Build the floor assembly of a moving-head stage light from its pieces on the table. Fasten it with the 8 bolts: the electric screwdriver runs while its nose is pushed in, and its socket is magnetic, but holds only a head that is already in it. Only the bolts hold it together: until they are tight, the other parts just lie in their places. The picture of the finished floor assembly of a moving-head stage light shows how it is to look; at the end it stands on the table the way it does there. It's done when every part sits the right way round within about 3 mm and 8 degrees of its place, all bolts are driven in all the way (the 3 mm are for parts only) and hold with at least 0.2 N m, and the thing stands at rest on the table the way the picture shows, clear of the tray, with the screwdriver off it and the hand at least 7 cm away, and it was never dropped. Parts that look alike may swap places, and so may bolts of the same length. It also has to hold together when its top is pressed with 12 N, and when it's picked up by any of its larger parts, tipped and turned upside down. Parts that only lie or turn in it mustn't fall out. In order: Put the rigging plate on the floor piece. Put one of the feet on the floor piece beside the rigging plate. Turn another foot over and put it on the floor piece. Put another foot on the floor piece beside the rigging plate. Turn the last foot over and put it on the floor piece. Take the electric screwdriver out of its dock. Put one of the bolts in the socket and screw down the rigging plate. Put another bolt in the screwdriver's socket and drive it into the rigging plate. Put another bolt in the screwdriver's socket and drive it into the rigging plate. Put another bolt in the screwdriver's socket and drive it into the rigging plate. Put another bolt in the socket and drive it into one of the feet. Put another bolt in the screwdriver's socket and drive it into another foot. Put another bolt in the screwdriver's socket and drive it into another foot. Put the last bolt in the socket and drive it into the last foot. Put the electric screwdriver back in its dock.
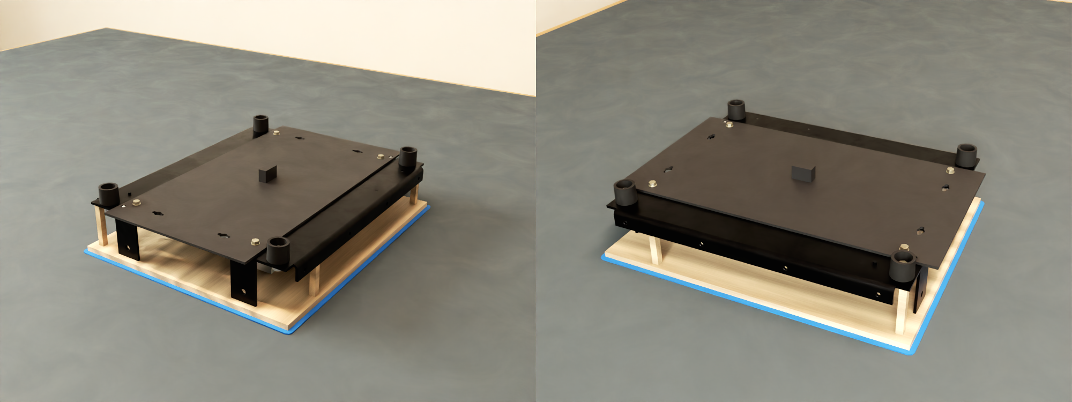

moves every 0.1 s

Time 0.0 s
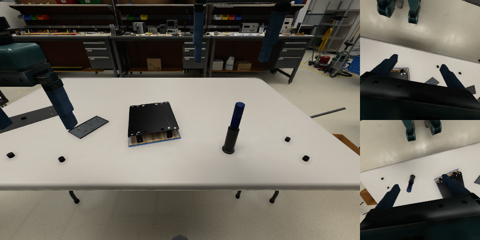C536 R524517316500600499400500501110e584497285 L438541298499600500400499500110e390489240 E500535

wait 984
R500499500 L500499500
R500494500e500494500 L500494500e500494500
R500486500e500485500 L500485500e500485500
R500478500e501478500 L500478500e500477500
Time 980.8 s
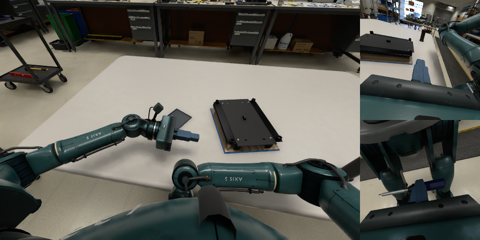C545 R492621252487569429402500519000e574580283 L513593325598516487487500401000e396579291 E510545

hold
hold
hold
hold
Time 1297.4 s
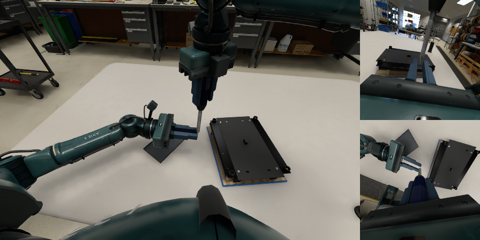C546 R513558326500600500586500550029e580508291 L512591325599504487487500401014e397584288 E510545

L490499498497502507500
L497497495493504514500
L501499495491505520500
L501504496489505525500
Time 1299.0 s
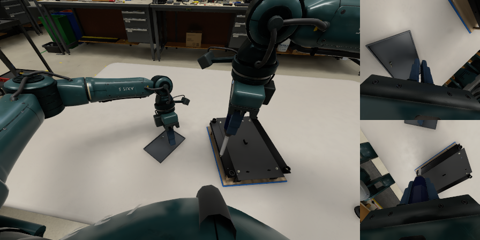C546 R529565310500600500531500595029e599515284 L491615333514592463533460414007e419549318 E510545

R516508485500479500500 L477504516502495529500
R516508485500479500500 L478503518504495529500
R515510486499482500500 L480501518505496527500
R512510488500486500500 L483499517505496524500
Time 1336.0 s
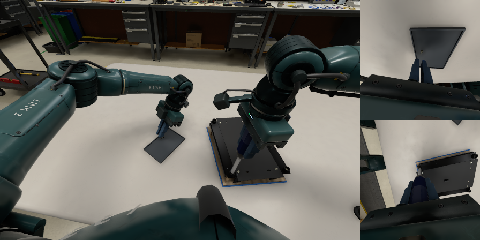C546 R538578302500600500493500600029e610524278 L478617344459587471557500418007e440544322 E510545

R500501500
R500501500
R501501500
hold
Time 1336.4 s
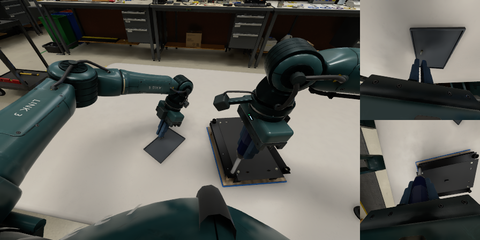C546 R539579302500600500493500600029e610525278 L478617344459587471557499418007e440544322 E510545

R500500500
R500500500
R500501499
hold
R500500500
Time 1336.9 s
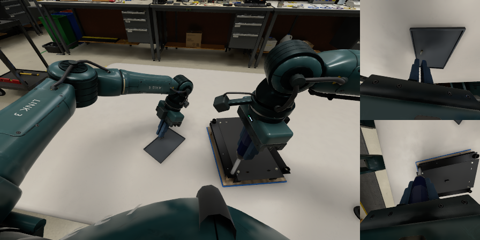C546 R539579302500600500493500600029e610525278 L478617344459587471557500418007e440544322 E510545

R500499500
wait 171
R500500500
hold
R500501500
hold
R499500500
hold
R500500500
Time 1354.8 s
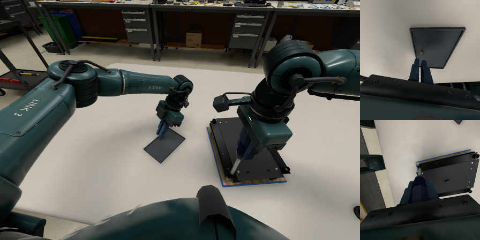C546 R538579302500600500492500600029e610525278 L478617344459587471557499418007e440544322 E510545

hold
hold
hold
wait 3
Re500521505
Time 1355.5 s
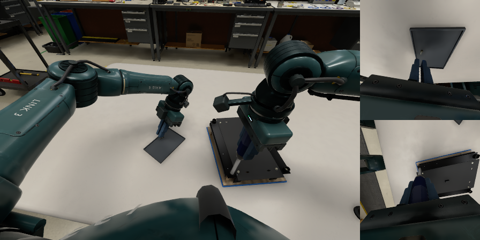C546 R538579302500600500492500600029e610525278 L478617344459587471557499418007e440544322 E510545

Le500500500
Re499507501
hold
hold
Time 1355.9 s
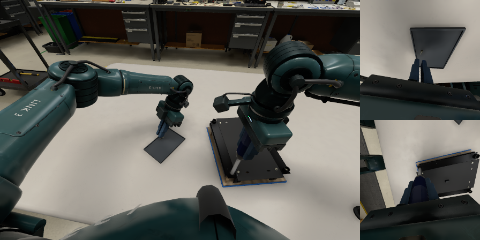C546 R538580302500600500493500600029e610531279 L478617344459587471557500418007e441544322 E510545

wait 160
R500500500
R500502500
R500505500
hold
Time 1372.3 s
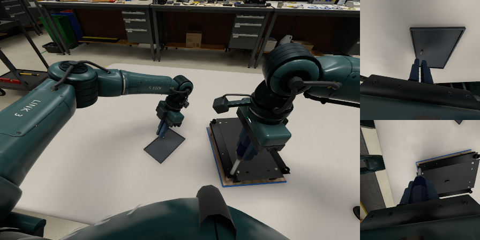C545 R538580302500600500493500600029e610531279 L478617344459587471557500418007e441544322 E510545

hold
hold
hold
hold
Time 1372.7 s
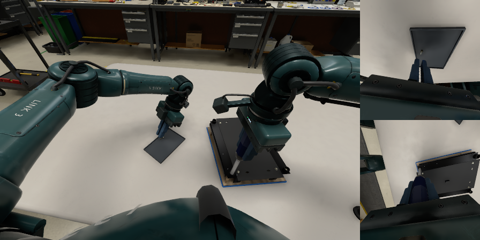C546 R538580302500600500493500600029e610531279 L478617344459587471557500418007e441544322 E510545

hold
R500504500e500509501
hold
R500504501
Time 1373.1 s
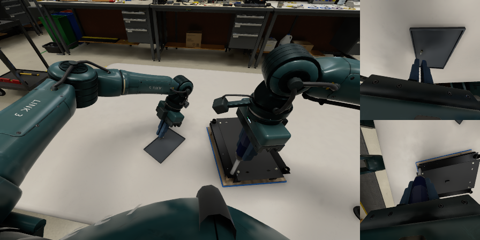C546 R538580302500600500492500600029e610533280 L478617344459587471557500418007e441544322 E510545

R500504500
hold
R501504500
hold
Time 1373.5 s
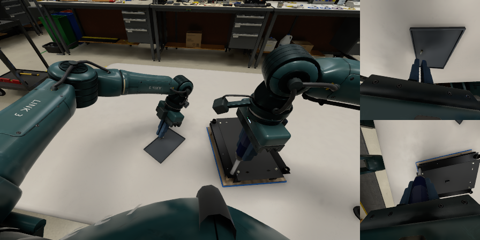C545 R538581302500600500492500600029e610533279 L478617344459587471557500418007e441544322 E510545

R500504500
R500505500
hold
hold
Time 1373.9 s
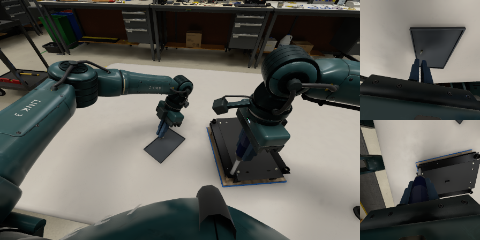C545 R538581302500600500492500600029e610533280 L478617344459587471557500418007e441544322 E510545

hold
hold
R500505500
hold
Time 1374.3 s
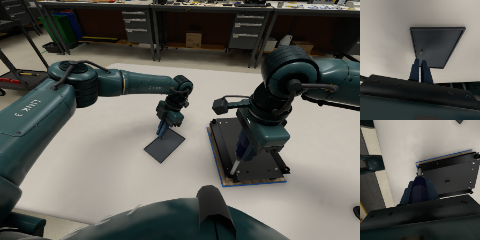C545 R538581302500600500493500600029e610533280 L478617344459587471557500418007e441544322 E510545

hold
hold
hold
hold
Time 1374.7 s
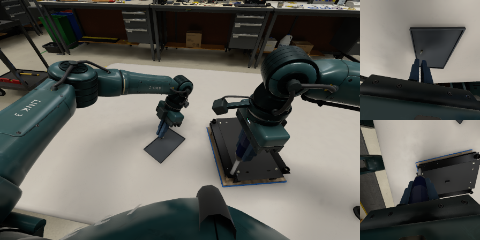C545 R538581302500600500493500600029e610533280 L478617344459587471557500418007e441544322 E510545

R500505500
hold
hold
hold
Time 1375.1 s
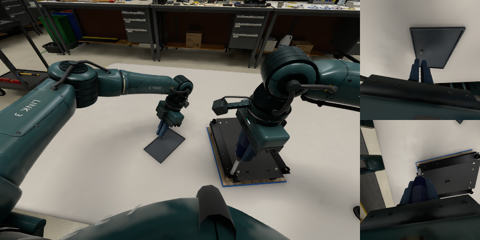C545 R538581302500600500493500600029e610534280 L478617344459587471557500418007e441544322 E510545

hold
hold
R500505500
hold
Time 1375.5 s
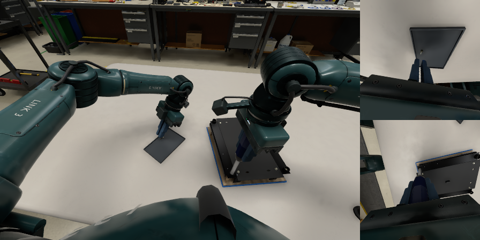C545 R538582302500600500493500600029e610534280 L478617344459587471557500418007e441544322 E510545

hold
hold
hold
hold
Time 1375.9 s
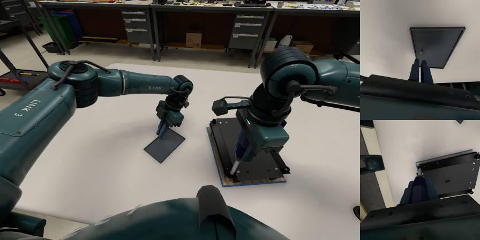C545 R538582302500600500493500600029e610534280 L478617344459587471557500418007e441544322 E510545

R500505500
hold
hold
hold
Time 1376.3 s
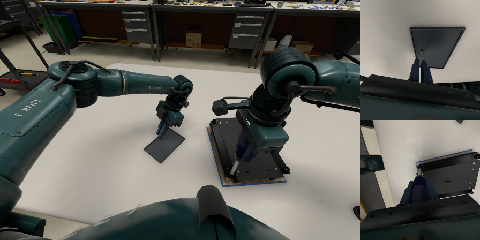C545 R538582302500600500493500600029e610534280 L478617344459587471557500418007e441544322 E510545

hold
hold
R500505500
hold
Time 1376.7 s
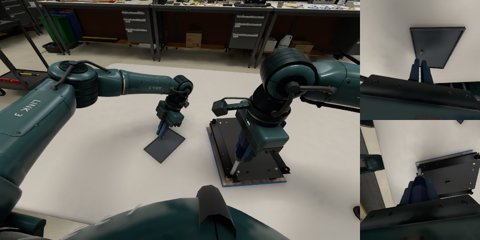C545 R538582302500600500492500600029e610534280 L478617344459587471557500418007e441544322 E510545

hold
R500505501500500500500
hold
hold
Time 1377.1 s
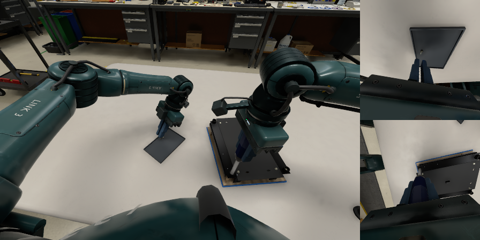C545 R538582302500600500492500600029e610534280 L478617344459587471557500418007e441544322 E510545

hold
hold
hold
hold
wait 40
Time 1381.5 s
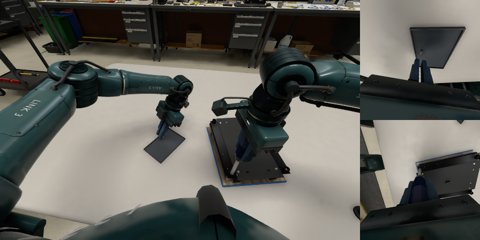C545 R538582302500600500492500600029e610534280 L478617344459587471557500418007e441544322 E510545

hold
hold
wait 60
L500501500500499500500
L500505501500496500500
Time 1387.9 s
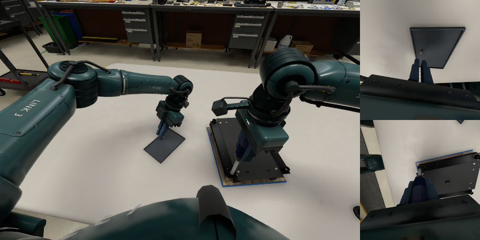C545 R538582302500600500492500600029e610534280 L478617344460587471558500419007e440544322 E510545

L500509501500494500500
L500511500500493500500
L500511500500493500500
L500511500
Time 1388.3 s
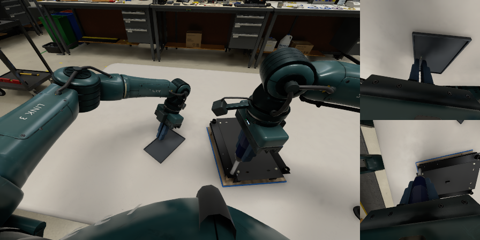C545 R538582302500600500492500600029e610534280 L478622344463587467566500425007e441547322 E510545

L501509500500499500500
L501505500
hold
L501503501500500500494
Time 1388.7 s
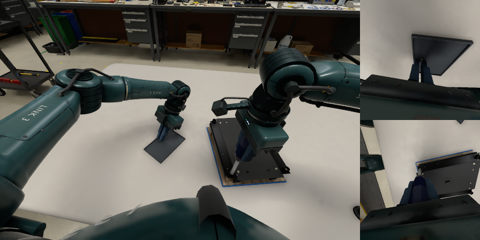C545 R538582302500600500492500600029e610534280 L478623344463587467566500425007e442548322 E510545

hold
hold
L499503501
hold
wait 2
